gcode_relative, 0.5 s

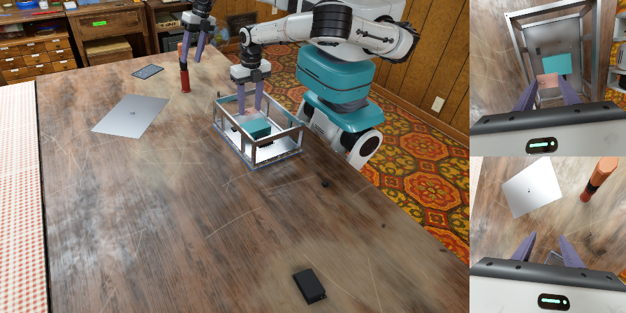R 496 -298 997, 31 -1 -95, -89 -34 -29, 61. L 391 -2 909, 0 1 -100, -100 -1 0, 54. Base. Camera 871 855 1522, -34 -68 -65, -90 44 0

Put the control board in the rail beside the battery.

T2 G91 G1 X-28.8 Y-70.4 Z-26.8 A0.0 B-0.2 C1.7 S51.0
